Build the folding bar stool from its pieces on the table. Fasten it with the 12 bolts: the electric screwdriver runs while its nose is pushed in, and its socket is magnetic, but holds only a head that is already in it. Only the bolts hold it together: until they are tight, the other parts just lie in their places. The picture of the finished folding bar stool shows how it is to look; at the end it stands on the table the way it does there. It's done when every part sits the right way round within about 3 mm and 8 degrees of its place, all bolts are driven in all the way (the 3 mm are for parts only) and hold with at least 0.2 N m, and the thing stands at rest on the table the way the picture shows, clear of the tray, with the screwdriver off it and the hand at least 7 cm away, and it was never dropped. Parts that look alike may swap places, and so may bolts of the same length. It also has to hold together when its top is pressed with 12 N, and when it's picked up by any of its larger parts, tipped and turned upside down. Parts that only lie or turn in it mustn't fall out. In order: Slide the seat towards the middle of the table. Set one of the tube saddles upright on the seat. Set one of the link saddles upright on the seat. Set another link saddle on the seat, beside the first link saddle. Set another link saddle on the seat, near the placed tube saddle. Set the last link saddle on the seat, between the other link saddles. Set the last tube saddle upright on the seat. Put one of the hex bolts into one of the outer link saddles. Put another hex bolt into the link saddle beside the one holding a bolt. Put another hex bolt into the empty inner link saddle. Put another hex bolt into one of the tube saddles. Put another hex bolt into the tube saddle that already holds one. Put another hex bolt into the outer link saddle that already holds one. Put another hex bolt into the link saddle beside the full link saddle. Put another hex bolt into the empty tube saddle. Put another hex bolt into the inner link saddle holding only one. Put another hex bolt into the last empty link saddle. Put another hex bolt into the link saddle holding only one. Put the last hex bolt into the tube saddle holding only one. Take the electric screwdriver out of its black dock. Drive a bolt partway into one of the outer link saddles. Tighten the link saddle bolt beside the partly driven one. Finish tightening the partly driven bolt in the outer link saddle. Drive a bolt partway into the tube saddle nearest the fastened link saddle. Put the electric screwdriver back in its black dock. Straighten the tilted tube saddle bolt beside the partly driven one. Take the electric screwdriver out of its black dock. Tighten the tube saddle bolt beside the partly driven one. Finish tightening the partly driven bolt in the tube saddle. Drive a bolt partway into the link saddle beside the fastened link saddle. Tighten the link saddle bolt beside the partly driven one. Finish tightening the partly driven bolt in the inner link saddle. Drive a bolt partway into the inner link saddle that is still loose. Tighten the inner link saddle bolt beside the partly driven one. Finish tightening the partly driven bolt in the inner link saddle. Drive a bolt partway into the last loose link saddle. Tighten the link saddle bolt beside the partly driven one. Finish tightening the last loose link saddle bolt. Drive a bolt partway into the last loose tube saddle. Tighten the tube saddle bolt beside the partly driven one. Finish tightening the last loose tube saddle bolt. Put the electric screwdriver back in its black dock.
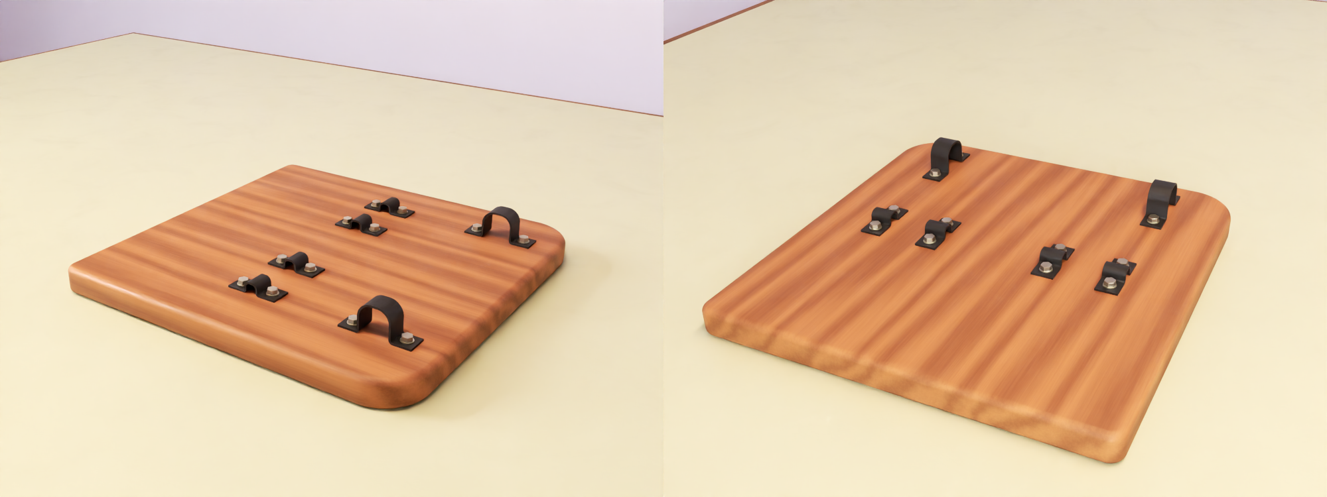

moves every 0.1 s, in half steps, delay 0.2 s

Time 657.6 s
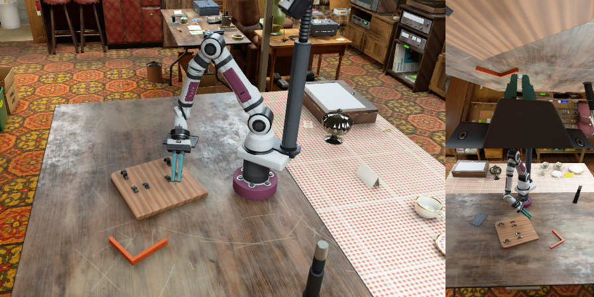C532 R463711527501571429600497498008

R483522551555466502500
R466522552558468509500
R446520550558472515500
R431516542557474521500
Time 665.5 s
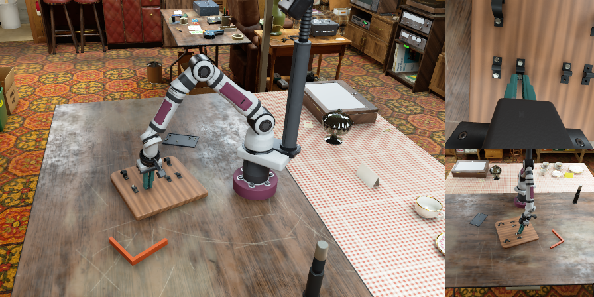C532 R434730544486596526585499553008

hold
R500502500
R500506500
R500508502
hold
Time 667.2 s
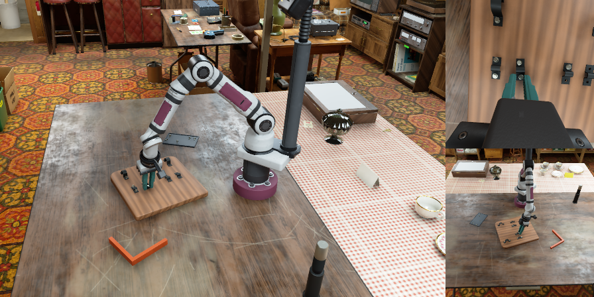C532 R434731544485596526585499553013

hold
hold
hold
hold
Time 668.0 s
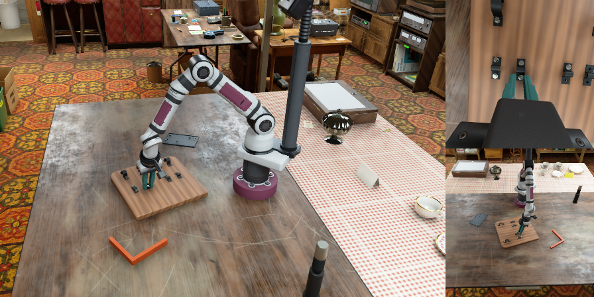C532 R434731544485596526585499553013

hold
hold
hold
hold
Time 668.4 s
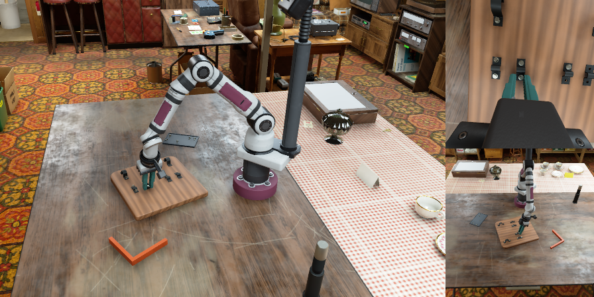C532 R434731544485596526585499553013

hold
hold
hold
hold
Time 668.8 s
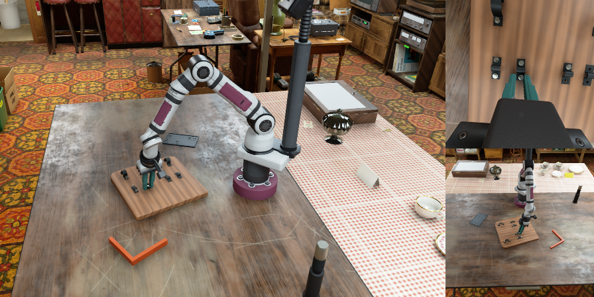C532 R434731544485596526585499553013

hold
hold
hold
hold
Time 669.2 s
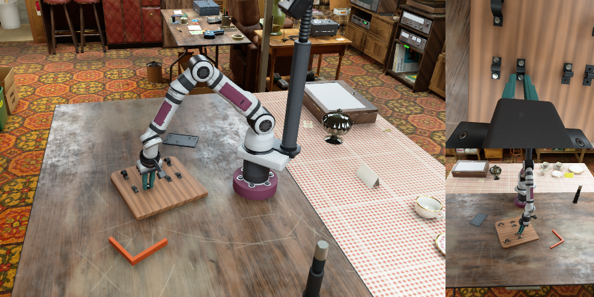C532 R434731544485596526585499553013

hold
hold
hold
hold
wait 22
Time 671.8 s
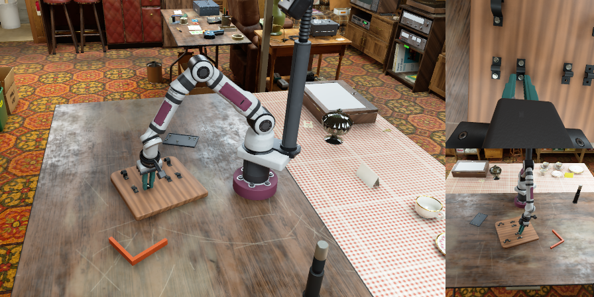C532 R434731544485596526585499553013

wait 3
R500498500
R500488498
R500476500
R496466509500502500500
R489458522500506502500
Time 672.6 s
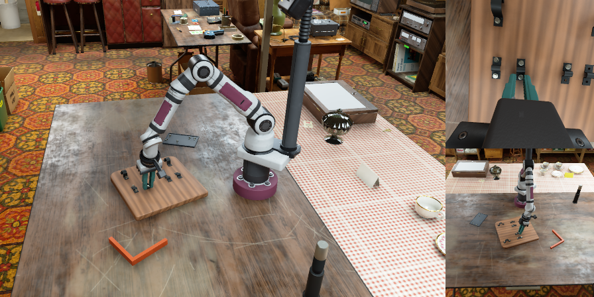C532 R434730544485596526585499553013

R479464551498512502500
R473474578496516499500
R473480594494518499500
R478482600496518499500
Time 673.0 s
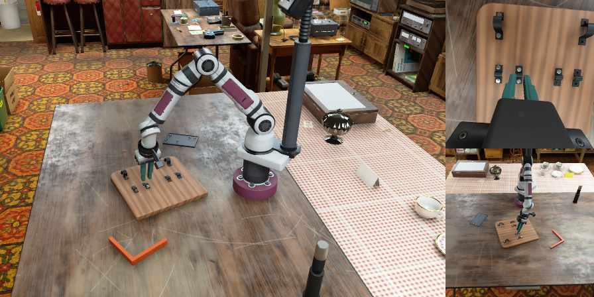C532 R431723549486596525587500549013

R487488604497518497500
R493492605497518497500
R501496607497518497500
R507498608495518497500
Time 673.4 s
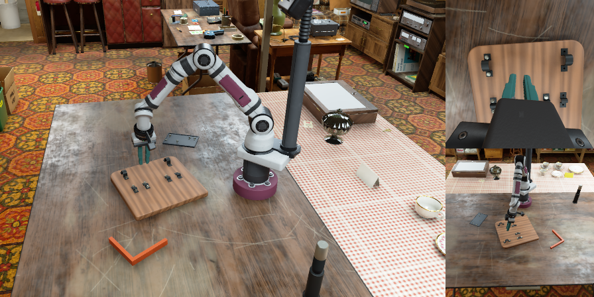C532 R427719570491597522593500537013

R517500608495518497500
R524504606494518499500
R533506601494516499500
R538510596493516496500
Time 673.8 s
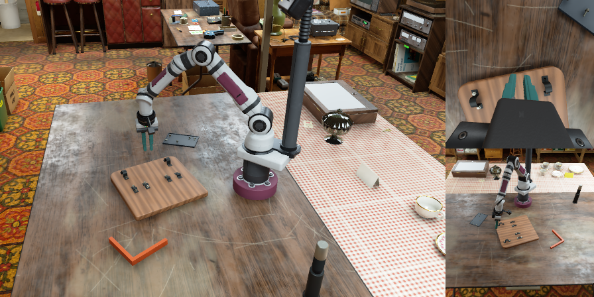C532 R428718592496598518597500525013

R545514596493516496500
R547516594492516498500
R554518592490516498500
R559524587490516498500
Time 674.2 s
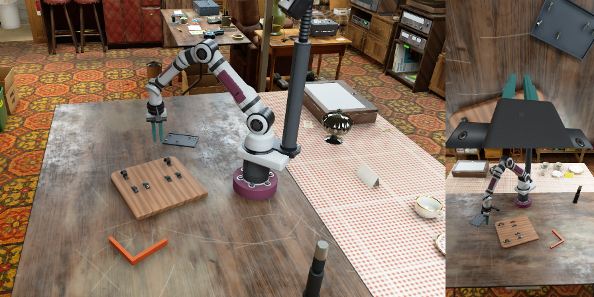C532 R436720613499599512599499514013

R557528576490514500500
R551534565492512500500
R536538543496508499500
R518540520
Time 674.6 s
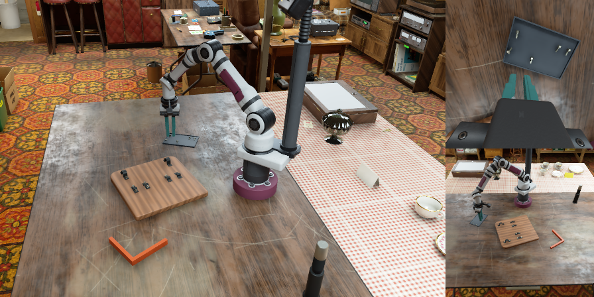C532 R447725631500600503600500503013

R507526506500502500500
hold
R500502500
hold
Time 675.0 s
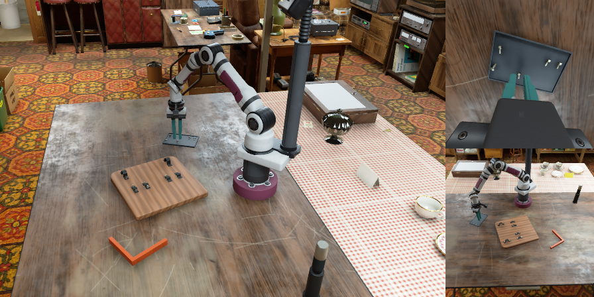C532 R452732636500600500600500499013

hold
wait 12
R500506502
R498518502
R498526502
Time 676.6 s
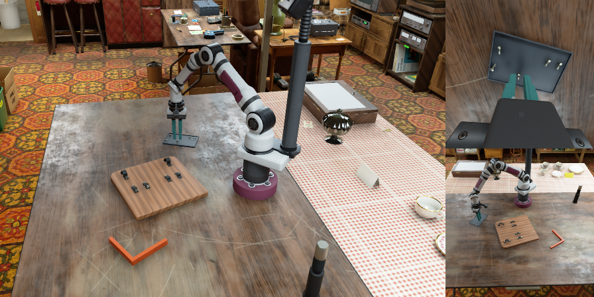C532 R452732636500600501600500498013

R498524502
R500516502
R500508500
hold
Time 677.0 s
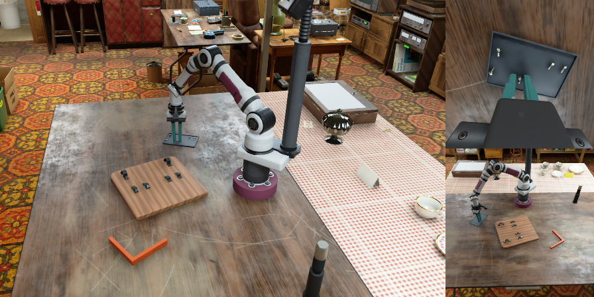C532 R452736637500600501600500498013

hold
hold
hold
R500506500500500500487
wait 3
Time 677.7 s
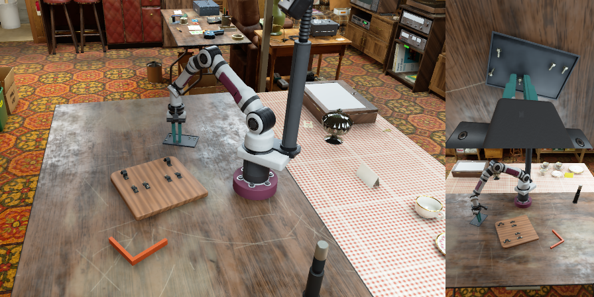C532 R452736637500600501600500498009

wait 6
R500502498
R500494498
R500486500
R502482500
R502486500
R500492500
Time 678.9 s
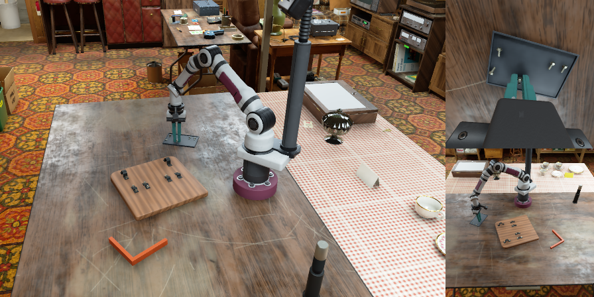C532 R452735637500600501600500498008

hold
hold
hold
hold
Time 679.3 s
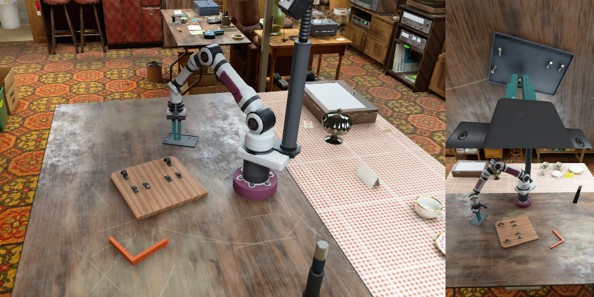C532 R452733637500600501600500498008

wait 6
R500494500
R500486502
R497474497
R488462489502502500500
R475460472502504502500
R462466449502508502500
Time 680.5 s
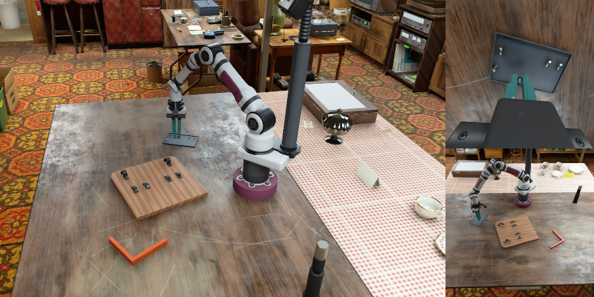C532 R451730637500600501600500498008

R455474427501512504500
R451476416501512504500
R454478410501512506500
R459480405499514506500
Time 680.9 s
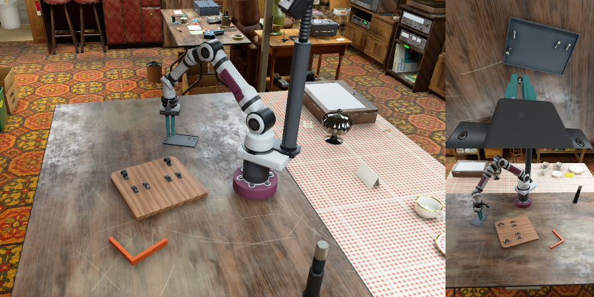C532 R444723627498600503600502493008

R466484402497514505500
R472486402497514503500
R479488399497514503500
R484492396495514503500
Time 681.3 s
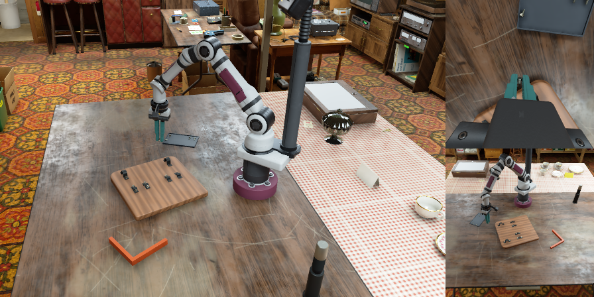C532 R436719607495600504598506483008

R490494395495514503500
R500498396493514503500
R511502396494514501500
R518506398494516499500
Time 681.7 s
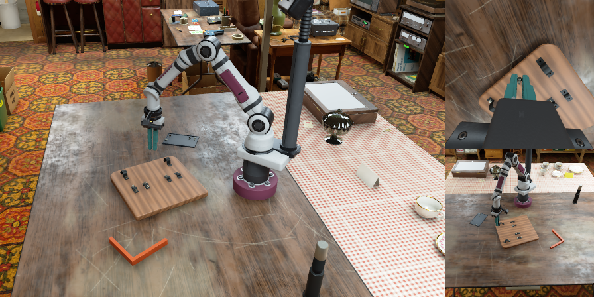C532 R432717586493600504596508473008

R527508397495516497500
R532510399495514497500
R538512402495514495500
R545516407495516493500
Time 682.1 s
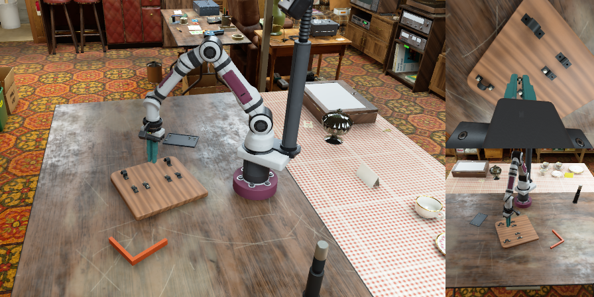C532 R436718564494600502592507463008

R549520417495514493500
R548528429497512493500
R542536450497510493500
R526540473497506495500
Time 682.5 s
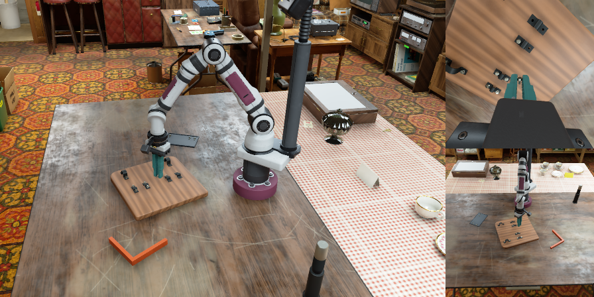C532 R444721545497600501588503453008

R512534490
R505518497
hold
hold
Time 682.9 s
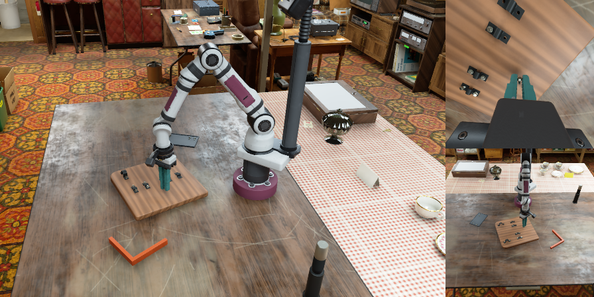C532 R450728538500600500586500449008

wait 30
R500502500
R500510500
R500518502
R500514502
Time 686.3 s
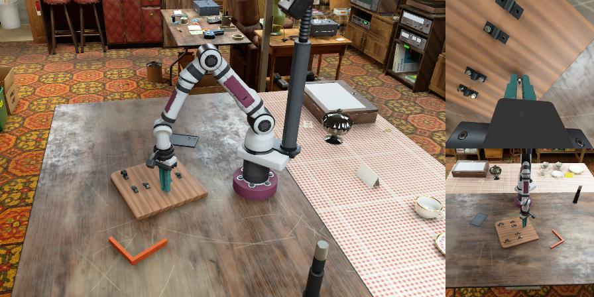C532 R451729538500600500586500449008

hold
hold
hold
hold
R500500500500502500514
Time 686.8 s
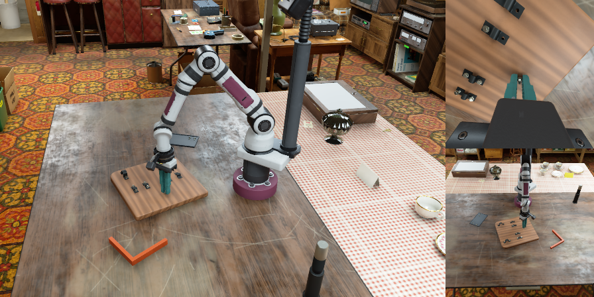C532 R451731538500600500586500449008

R500500500500502500505
hold
hold
hold
hold
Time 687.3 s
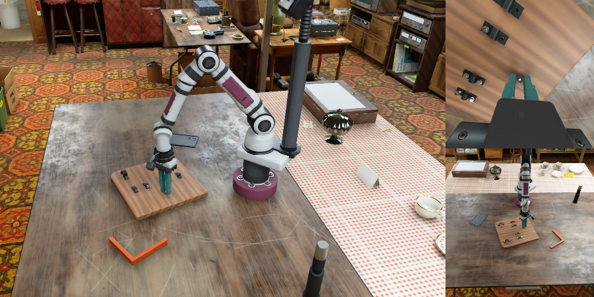C532 R451731538500600500586500448013

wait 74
R500496500
R500490500
R502476502498498500500
R505462505494496499500
R514458511487494495500
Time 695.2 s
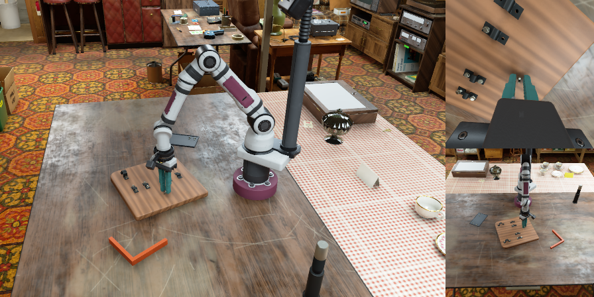C532 R451730538500600500586500449013

R523462515479492491500
R530468513474490490500
R533474507469490491500
R533476501466490497500
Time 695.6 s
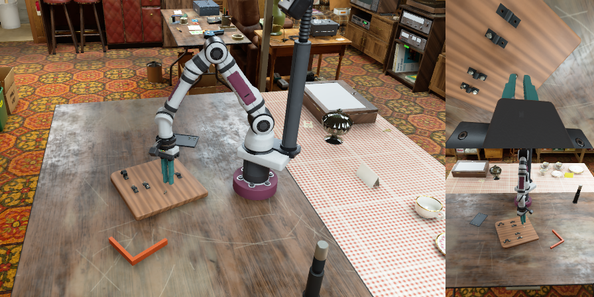C532 R454721541504599489588491453013

R529478496463490500500
R524480491460492506500
R519482488459494509500
R511484486458496513500
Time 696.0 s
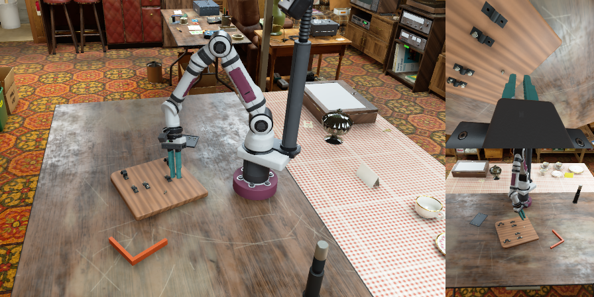C532 R461716541507593464591479464013

R505488485459500518500
R496492489460504522500
R489496495464510525500
R481506504469516528500
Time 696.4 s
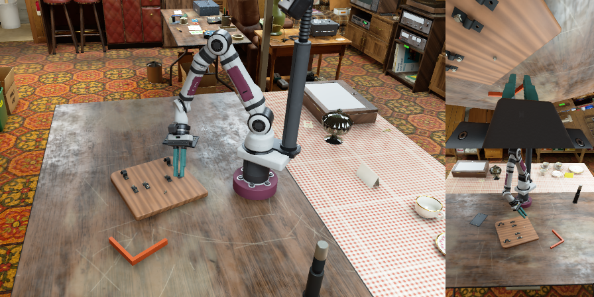C532 R463713537497578438593480471013

R474514515473520531500
R470528524479524530500
R467542530488526526500
R473548521494522519500
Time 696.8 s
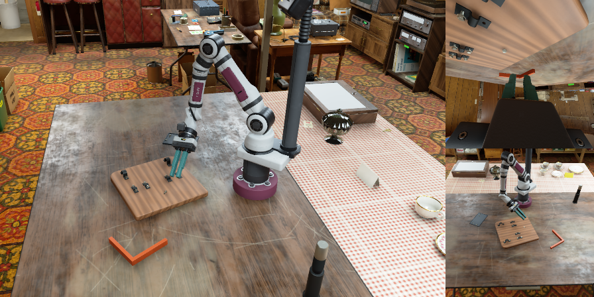C532 R458714539475559424592492463013

R483548504498512510500
R491536494502506502500
R497518495502502500500
hold
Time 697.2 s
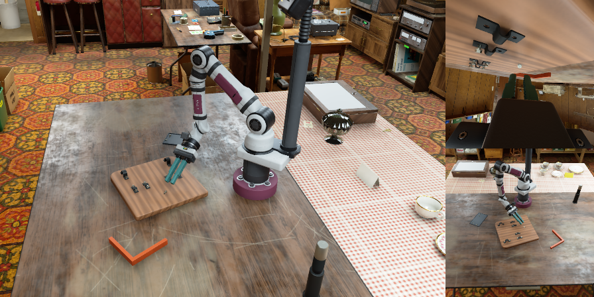C532 R453724542458551425587499451013

hold
hold
hold
hold
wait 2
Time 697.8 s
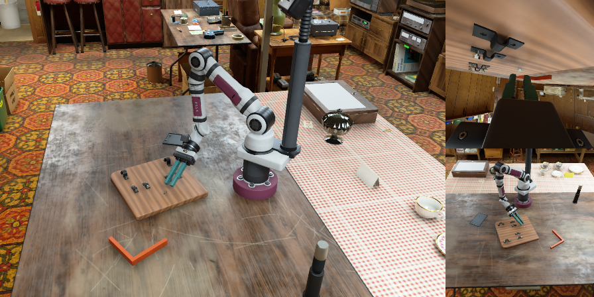C532 R453725542458552426587500451013

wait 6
R498500500
R495504495
R494510490
R492510488
R493510486500502500500
R493510486
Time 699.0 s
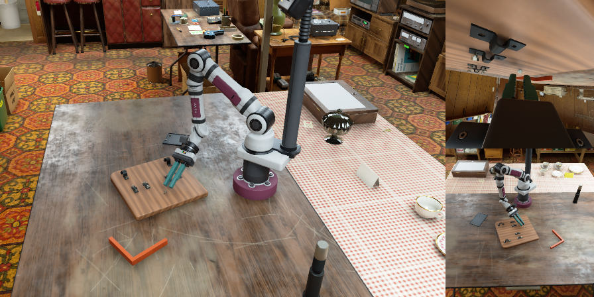C532 R452726541458552426587500451013

R494510489
R494510489
R494510489
hold
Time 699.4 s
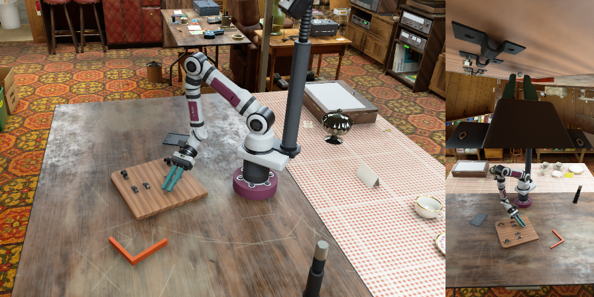C532 R450728538457552426587500450013

hold
hold
hold
hold
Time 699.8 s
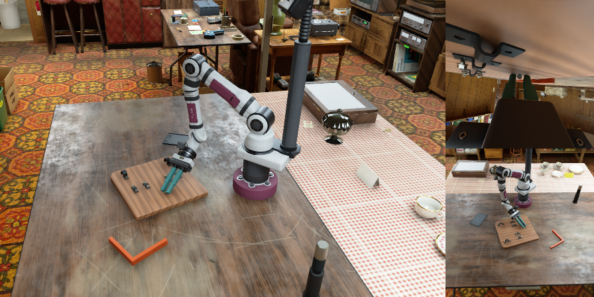C532 R450729537457552426587500450013

hold
hold
R500504502500500500487
hold
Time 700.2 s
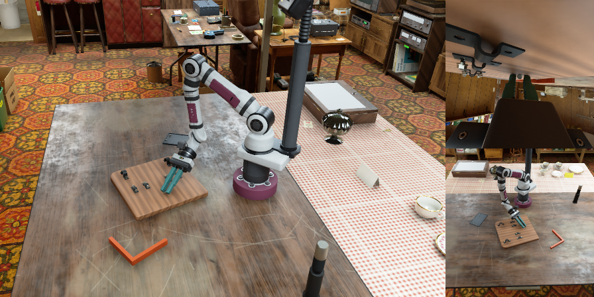C532 R450729537457552426587500450013

hold
hold
hold
hold
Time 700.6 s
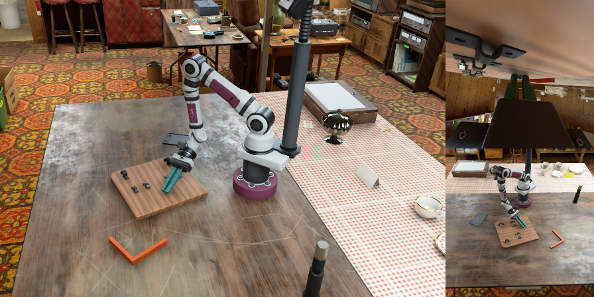C532 R450729537457551426587500450008

hold
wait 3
R500502500
R500496500
R498488500
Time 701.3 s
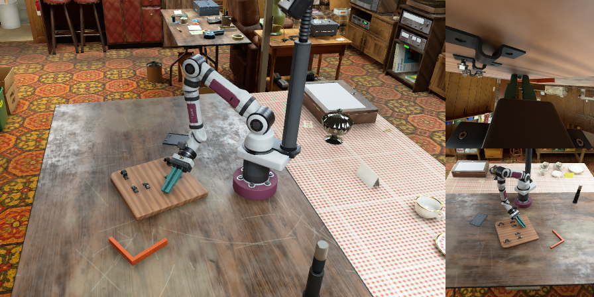C532 R450729537457551425587500450008

R498480500
R500480500
hold
R500496500500500500500
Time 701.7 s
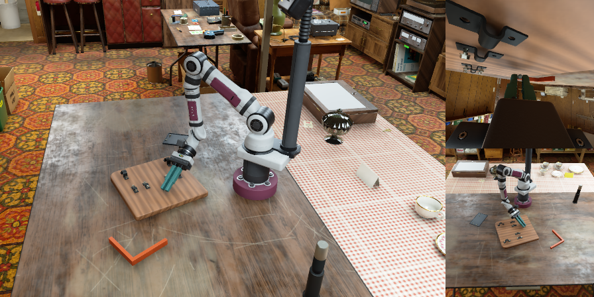C532 R449726537457552426587500450008

hold
hold
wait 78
R500496500
R500486500
